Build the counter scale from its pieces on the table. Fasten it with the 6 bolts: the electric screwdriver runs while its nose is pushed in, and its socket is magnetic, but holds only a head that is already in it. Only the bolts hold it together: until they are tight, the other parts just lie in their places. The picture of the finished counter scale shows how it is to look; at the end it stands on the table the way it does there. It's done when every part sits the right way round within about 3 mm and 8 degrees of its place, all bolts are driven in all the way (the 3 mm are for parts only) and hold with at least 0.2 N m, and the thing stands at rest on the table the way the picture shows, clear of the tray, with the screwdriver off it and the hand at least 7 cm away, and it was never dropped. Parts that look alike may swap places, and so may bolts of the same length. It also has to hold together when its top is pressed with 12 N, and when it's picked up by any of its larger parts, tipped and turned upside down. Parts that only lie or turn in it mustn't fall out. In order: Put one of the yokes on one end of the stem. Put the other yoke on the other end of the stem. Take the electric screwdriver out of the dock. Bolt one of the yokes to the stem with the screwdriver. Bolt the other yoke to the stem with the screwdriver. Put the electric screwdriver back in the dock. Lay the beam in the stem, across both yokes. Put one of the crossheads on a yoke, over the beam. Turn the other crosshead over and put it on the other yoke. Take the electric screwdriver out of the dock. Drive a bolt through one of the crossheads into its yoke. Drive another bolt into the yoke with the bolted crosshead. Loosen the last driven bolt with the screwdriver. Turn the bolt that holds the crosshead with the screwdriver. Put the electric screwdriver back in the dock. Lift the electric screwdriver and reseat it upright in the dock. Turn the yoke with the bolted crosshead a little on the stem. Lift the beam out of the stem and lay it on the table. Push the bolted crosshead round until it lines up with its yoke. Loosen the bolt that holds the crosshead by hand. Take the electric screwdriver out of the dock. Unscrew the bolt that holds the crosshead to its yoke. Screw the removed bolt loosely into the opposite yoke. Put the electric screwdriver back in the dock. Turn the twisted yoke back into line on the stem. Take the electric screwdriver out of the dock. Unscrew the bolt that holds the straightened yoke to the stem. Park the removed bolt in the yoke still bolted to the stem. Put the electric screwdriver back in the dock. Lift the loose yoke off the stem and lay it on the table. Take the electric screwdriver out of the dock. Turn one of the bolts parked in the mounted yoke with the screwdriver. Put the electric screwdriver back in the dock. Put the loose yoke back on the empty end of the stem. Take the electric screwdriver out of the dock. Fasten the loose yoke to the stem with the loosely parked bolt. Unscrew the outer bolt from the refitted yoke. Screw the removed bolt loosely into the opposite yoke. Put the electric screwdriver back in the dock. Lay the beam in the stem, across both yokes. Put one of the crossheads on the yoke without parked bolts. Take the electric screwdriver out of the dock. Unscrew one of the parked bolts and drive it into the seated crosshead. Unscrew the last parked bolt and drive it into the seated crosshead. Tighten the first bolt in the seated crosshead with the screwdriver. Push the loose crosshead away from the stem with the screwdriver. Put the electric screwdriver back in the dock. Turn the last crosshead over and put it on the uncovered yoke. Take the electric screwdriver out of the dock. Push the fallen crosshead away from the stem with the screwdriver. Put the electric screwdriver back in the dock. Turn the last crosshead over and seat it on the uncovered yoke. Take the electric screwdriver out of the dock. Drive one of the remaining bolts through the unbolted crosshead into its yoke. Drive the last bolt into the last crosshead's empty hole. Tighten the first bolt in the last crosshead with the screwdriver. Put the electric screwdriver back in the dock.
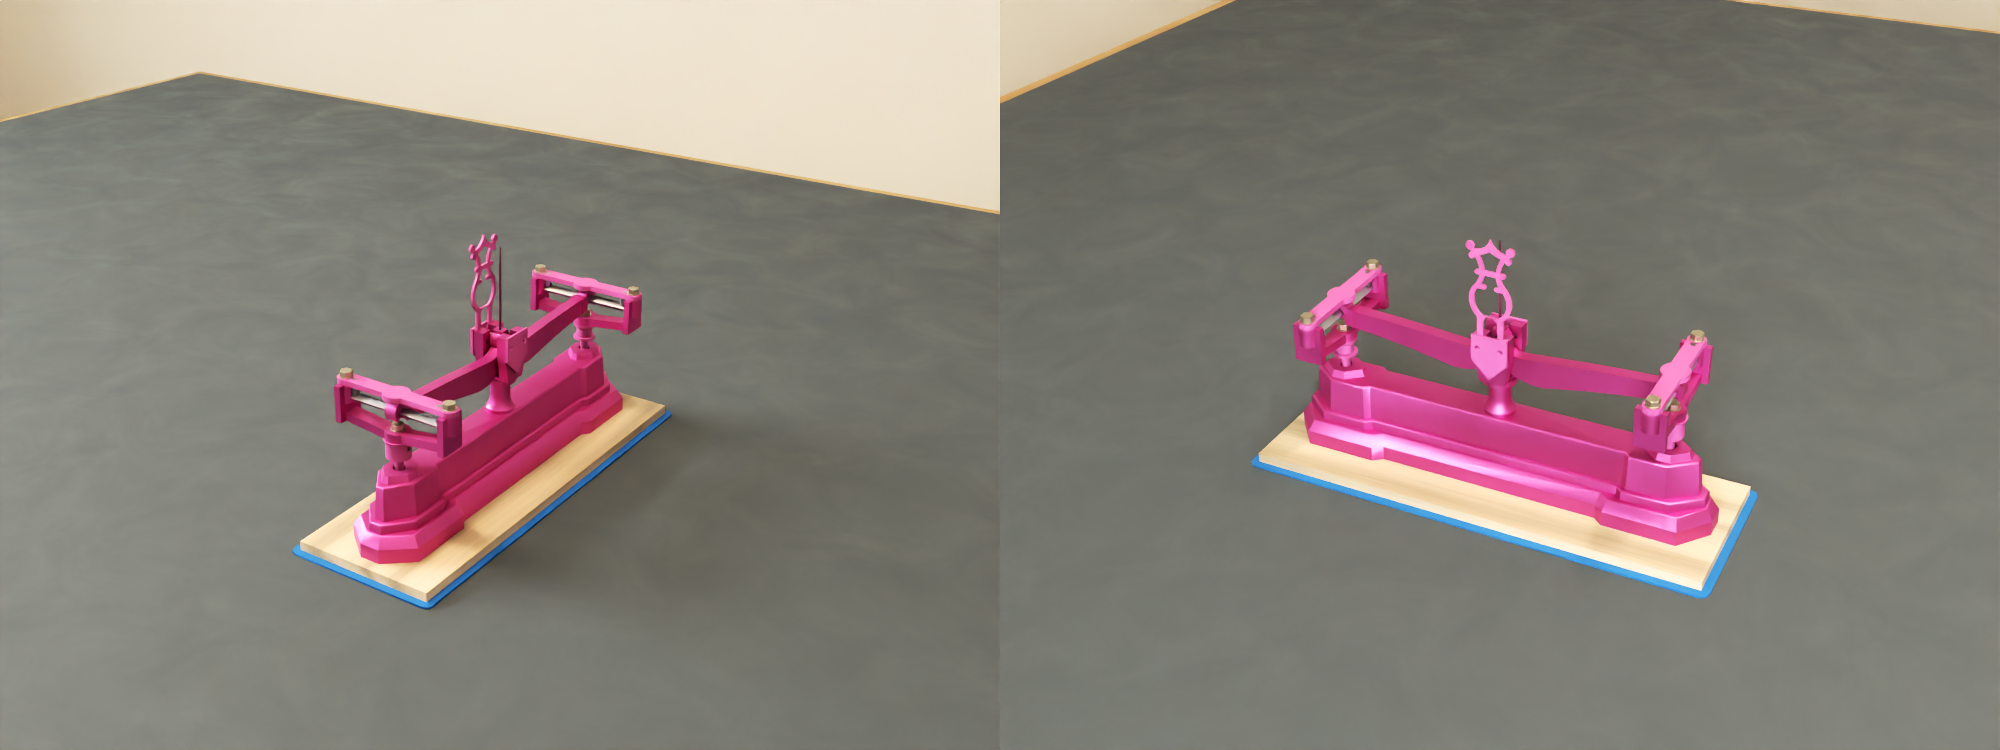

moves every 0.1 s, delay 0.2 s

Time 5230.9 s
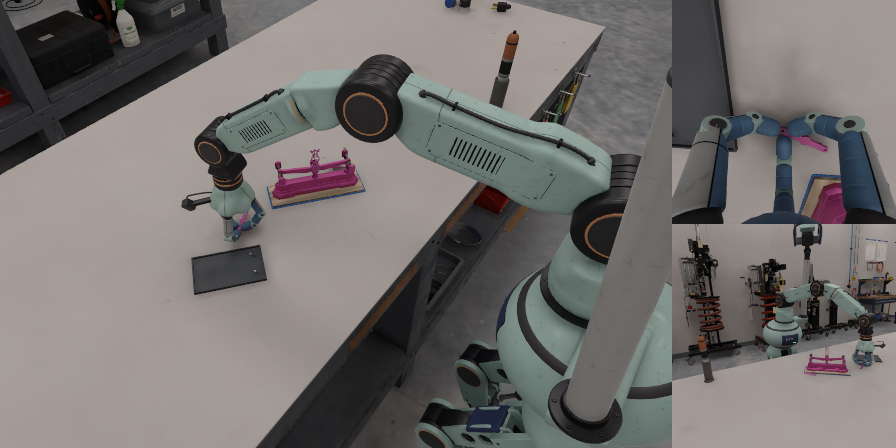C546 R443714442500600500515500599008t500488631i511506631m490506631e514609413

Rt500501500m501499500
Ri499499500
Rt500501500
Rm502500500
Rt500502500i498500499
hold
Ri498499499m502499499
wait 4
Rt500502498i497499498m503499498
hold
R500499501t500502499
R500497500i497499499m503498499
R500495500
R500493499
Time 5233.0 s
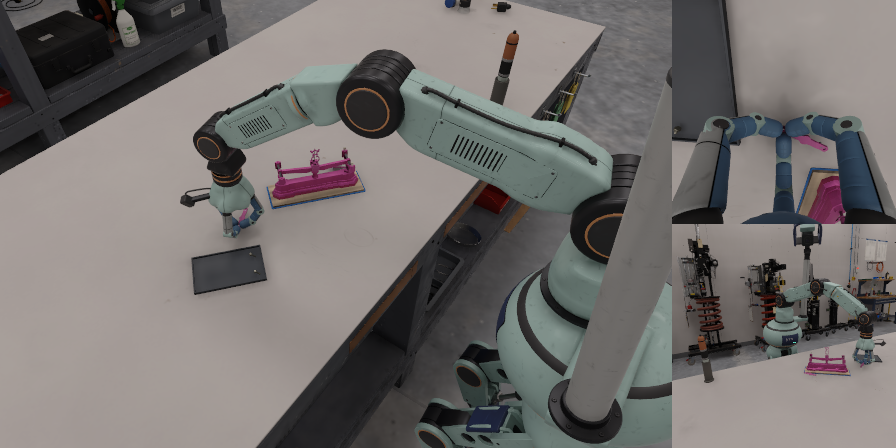C546 R443710442500600500515500599005t500489631i510505631m490505632e514606413

hold
hold
hold
hold
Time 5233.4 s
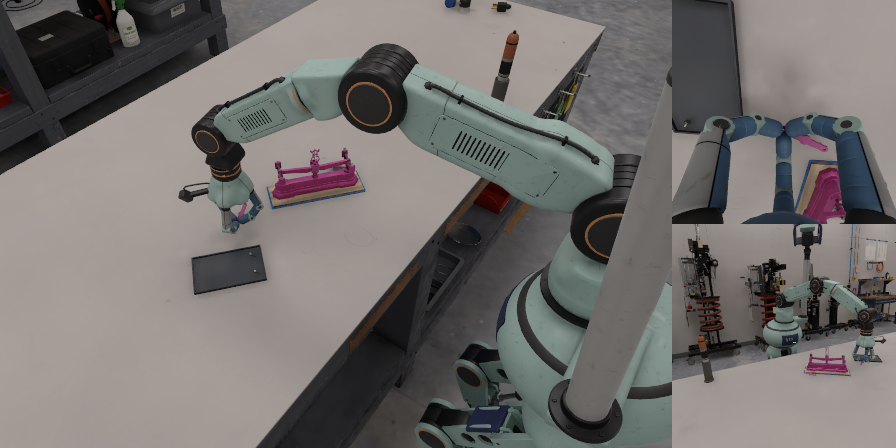C546 R443707442500600500515500599005t500489631i510505631m491505631e515605413

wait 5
Rt500501500i496500498
hold
hold
hold
hold
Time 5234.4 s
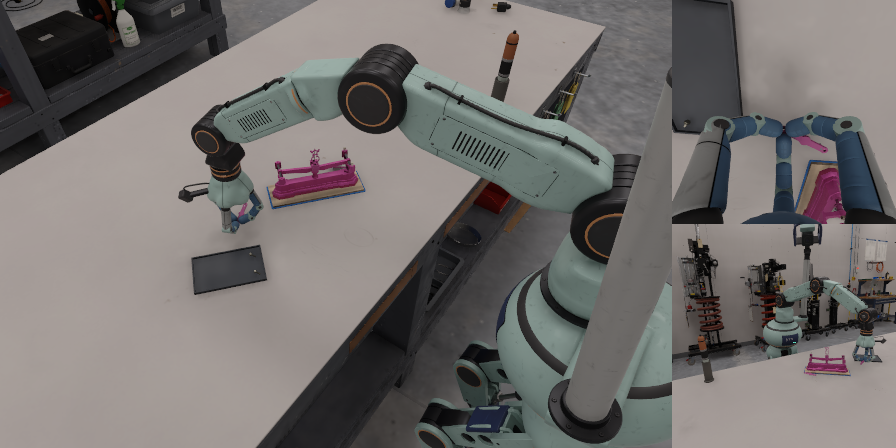C546 R443707442500600500515500599005t500490632i509505631m490505631e515605413

hold
hold
hold
hold
hold
Rm505499497
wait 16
Rm505499496
hold
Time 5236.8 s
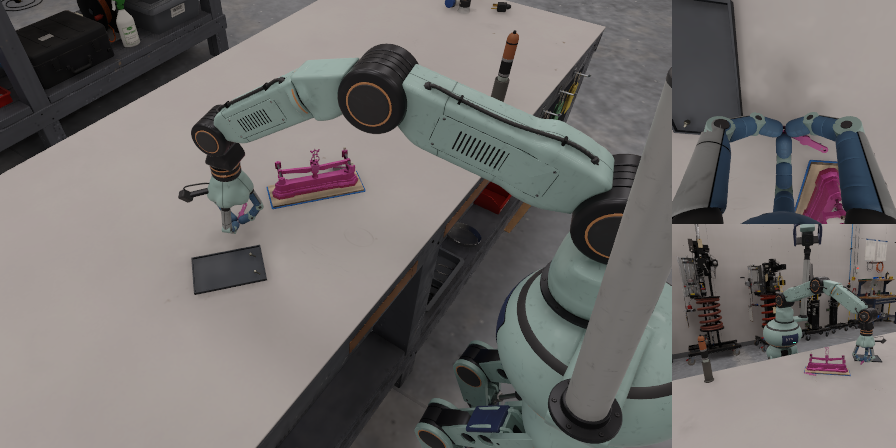C546 R443707442500600500515500599005t500490632i509506632m491505631e515605413

hold
hold
hold
hold
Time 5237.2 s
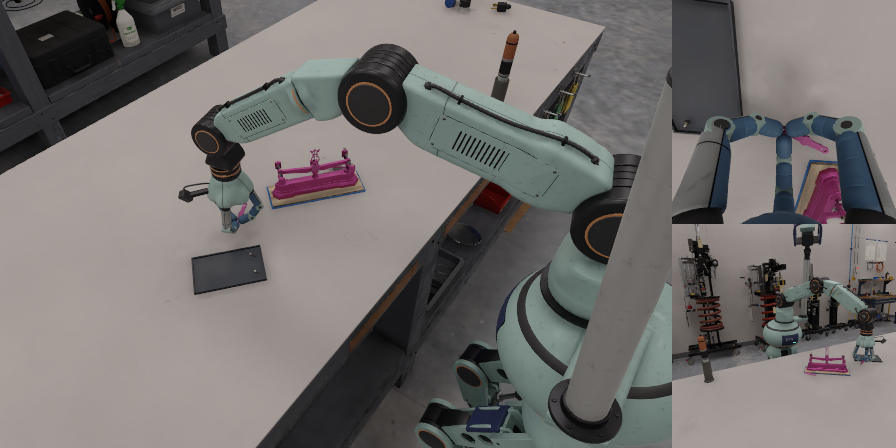C546 R443707442500600500515500599006t500490632i509506632m491505631e515605413

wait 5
Rt500500501
hold
hold
hold
hold
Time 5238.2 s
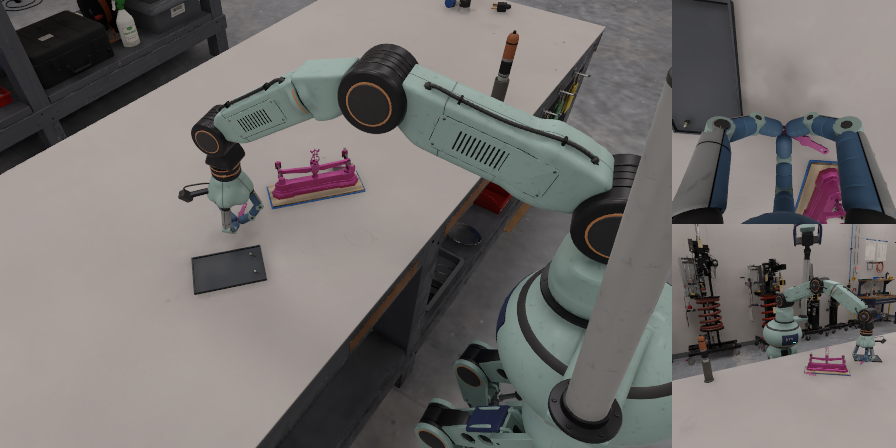C546 R443707442500600500515500599006t500489632i509506632m491505631e515605413

hold
Rt500500499m505499497
hold
hold
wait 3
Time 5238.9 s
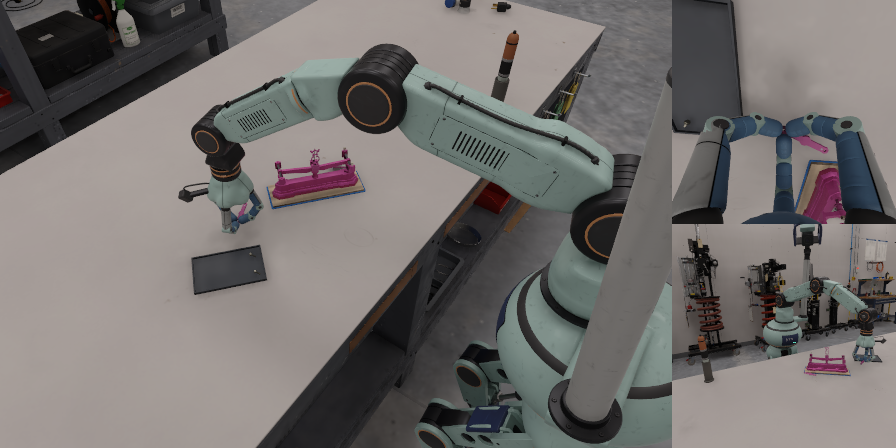C546 R443707442500600500515500599006t500489632i509506632m491505631e515605413

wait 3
R500499501500498500500
R501498501500494500500
R503496501500488499500
R505493502500482499500
R507490503499475499500
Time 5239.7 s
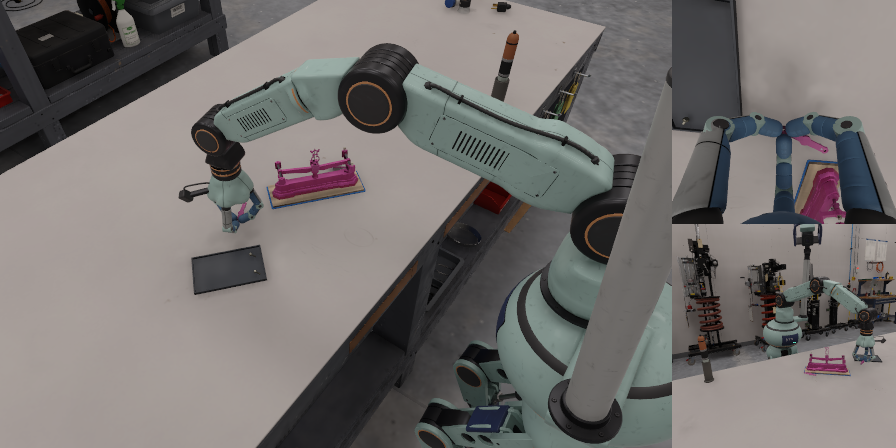C546 R443707442500600500509500600006t500489632i509506632m491505631e515604413

R509488503499470498500
R509488505500468498500
R508486507500467499500
R509486508499467499500
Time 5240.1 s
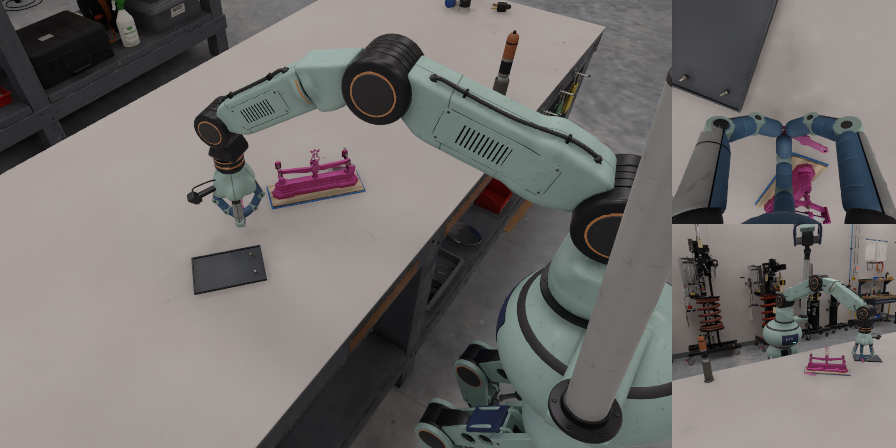C546 R447702443502600500469501595006t500489632i509506632m491505631e517599413

R509486510499467499500
R509487512499467499500
R509486514500467499500
R508486515500466499500
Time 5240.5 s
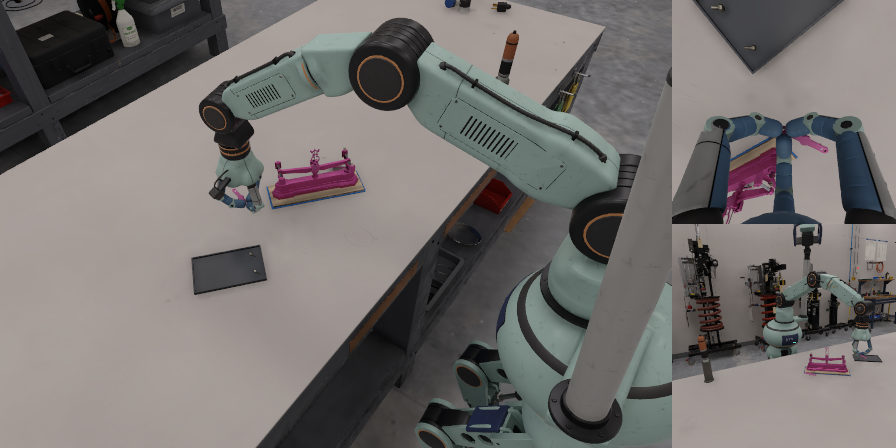C546 R450696447503600500427502568006t500489632i509506632m491505631e520594415

R506487516500466499500
R505488518500467499500
R505490518500467499500
R504491517500467500500t500500501
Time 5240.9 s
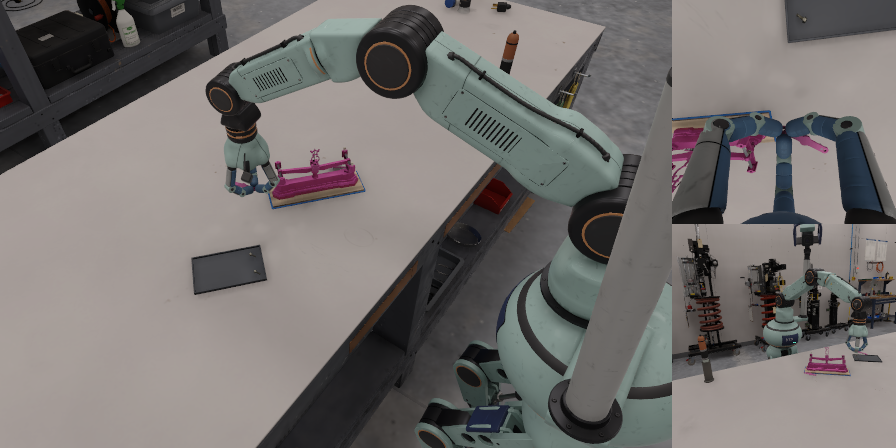C546 R453690454504600501403503523006t500489632i509506632m491505631e522592417

R503492517500467500500
R503494517501467499500i495500497
R502495517501466499500
R500496516501466499500
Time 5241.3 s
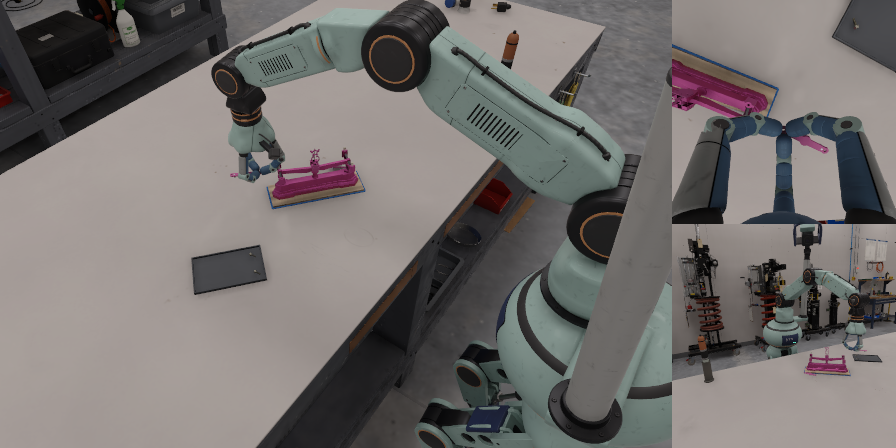C546 R455686462503600503404504473006t500489632i509506632m491505631e524592420

R499498515501467499500t500501499
R497500514501467499500
R497502513501467499500
R496503511501467499500
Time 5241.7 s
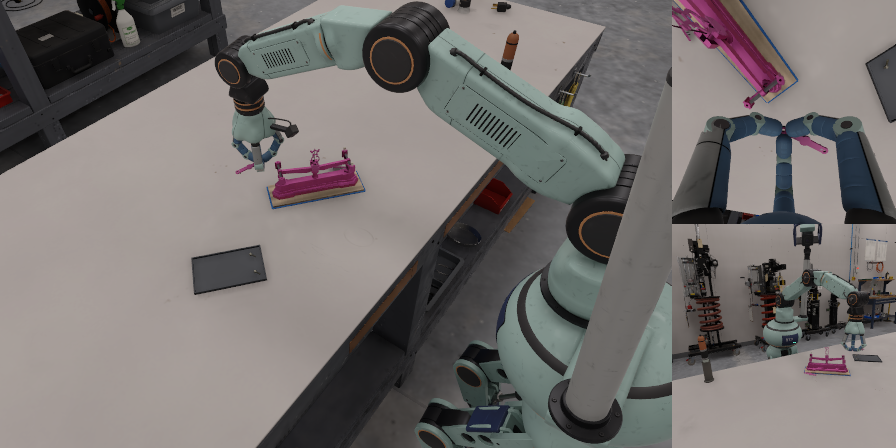C546 R455685469502600505430505429006t500489632i509506631m491505631e524595423

R495504509501467499500
R494506507501466498500
R493506506501467498500
R493507504501469498500
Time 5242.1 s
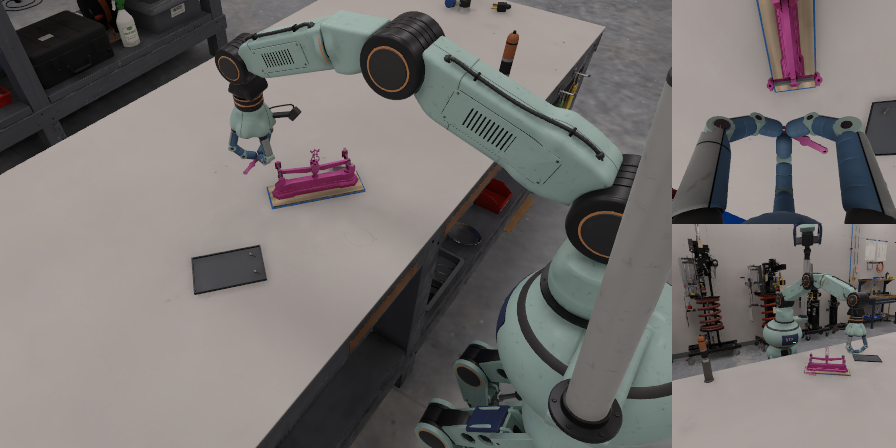C546 R453687474501600507473507404006t500489632i509506631m491505631e523600425

R494507502501473498500
R495507501500478499500
R496504501500485500500
R498502501501492500500
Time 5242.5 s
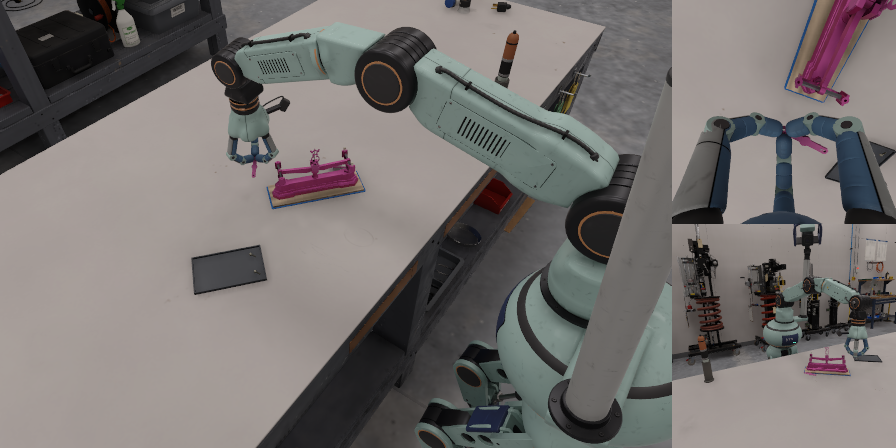C546 R450689475501600508517508402006t500489632i509506631m491505631e521606425

R499500500
hold
hold
R500500500499500500500
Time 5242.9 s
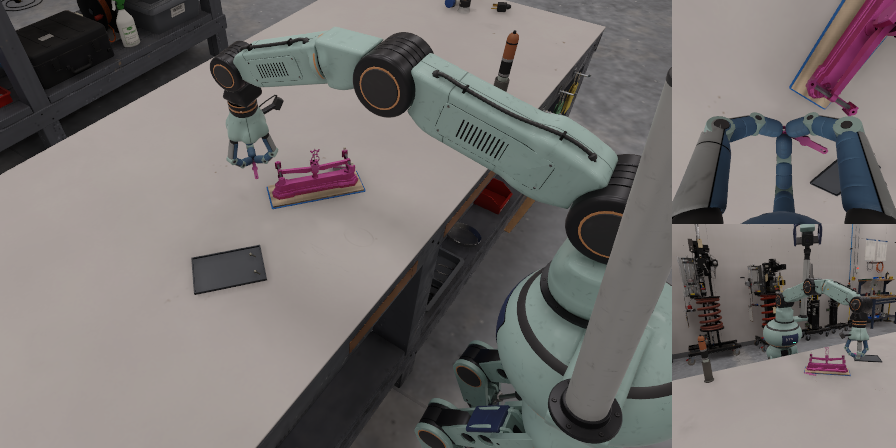C546 R449690475500600509528508404006t500489632i509506631m491505631e521606425

hold
hold
hold
hold
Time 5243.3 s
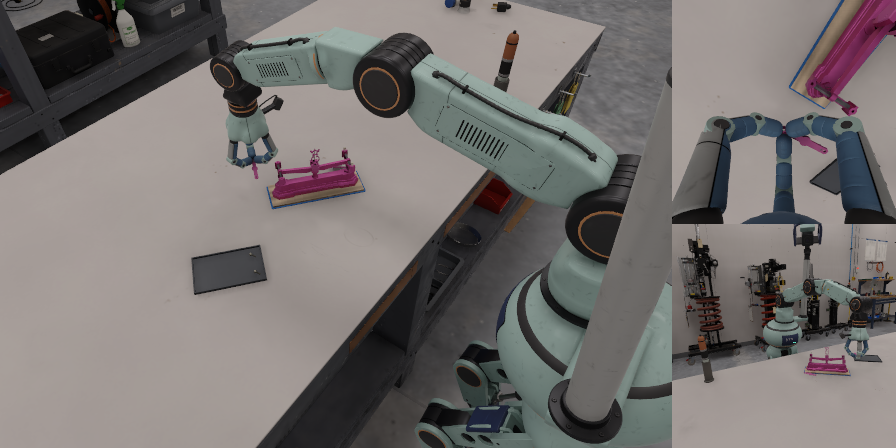C546 R449690475500600508528508404006t500489632i509506631m491505631e521607425

hold
hold
hold
hold
Ri495499497
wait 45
R501500501
R505500502501500500500
R510501503
R517501504502500499500
R521500506503500499500
